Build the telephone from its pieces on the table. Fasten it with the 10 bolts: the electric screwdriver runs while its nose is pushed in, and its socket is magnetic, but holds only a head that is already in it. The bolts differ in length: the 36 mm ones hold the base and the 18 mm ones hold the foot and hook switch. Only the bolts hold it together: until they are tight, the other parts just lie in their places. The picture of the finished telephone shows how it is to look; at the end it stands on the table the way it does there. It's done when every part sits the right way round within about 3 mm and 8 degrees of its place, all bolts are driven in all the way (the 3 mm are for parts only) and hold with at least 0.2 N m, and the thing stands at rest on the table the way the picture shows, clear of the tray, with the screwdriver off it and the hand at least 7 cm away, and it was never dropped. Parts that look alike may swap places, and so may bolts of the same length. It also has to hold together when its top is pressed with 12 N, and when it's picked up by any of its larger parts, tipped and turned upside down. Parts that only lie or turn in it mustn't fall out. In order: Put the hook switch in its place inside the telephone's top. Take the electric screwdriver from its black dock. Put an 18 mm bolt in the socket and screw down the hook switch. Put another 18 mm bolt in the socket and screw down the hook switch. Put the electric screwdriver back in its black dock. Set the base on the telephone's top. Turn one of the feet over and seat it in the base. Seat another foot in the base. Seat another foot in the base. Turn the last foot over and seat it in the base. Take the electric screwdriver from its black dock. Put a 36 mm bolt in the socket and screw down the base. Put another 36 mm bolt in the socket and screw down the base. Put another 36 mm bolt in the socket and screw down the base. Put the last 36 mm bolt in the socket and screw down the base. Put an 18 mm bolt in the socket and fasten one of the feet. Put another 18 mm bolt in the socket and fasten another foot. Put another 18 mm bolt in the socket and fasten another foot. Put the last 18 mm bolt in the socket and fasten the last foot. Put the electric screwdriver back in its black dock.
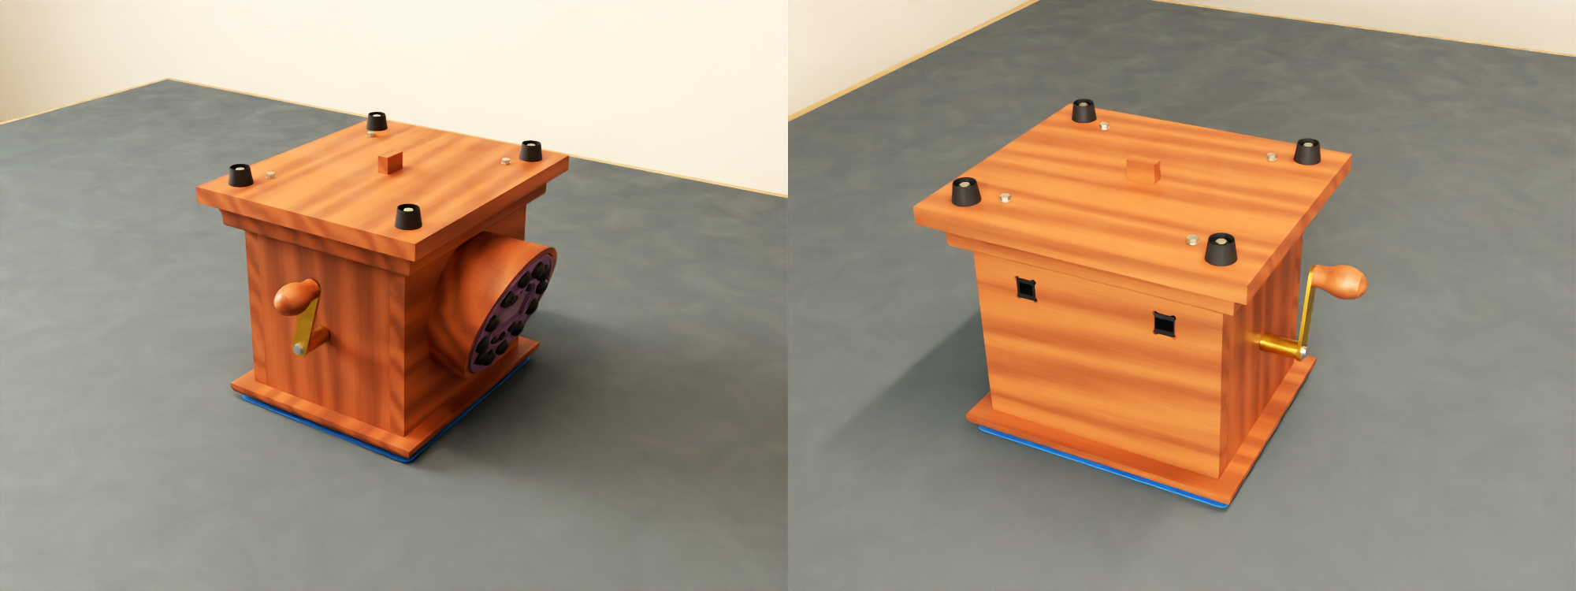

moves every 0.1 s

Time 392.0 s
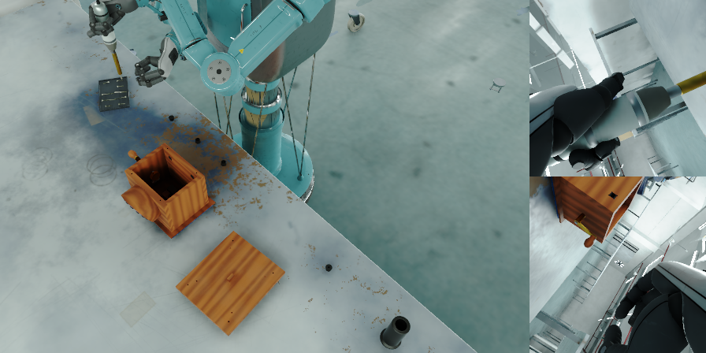C553 R409702486406518470530497405003t518534606i518560607m507543574e416707586 L399662470477537410597508479000t564403578i521470575m505471562e473676459

hold
hold
hold
hold
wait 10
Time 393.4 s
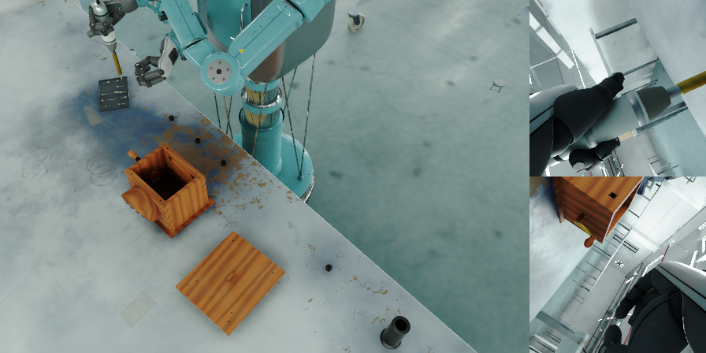C553 R409702486406518470530497405003t518534606i518560607m507543574e416707586 L399662470477537410597508479000t564403578i521470575m505471562e473676459

hold
hold
hold
hold
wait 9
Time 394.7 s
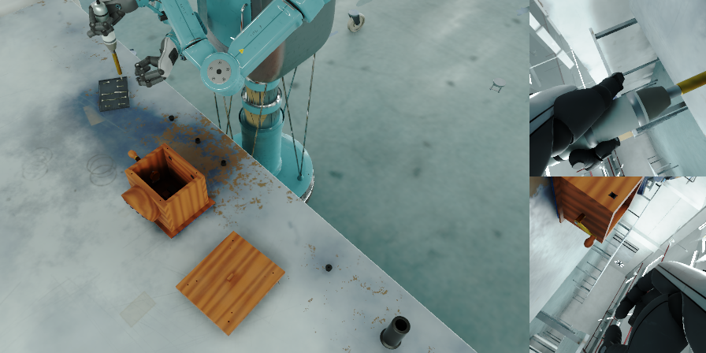C553 R409702486406518470530497405003t518534606i518560607m507543574e416707586 L399662470477537410597508479000t564403578i521470575m505471562e473676459

hold
hold
hold
hold
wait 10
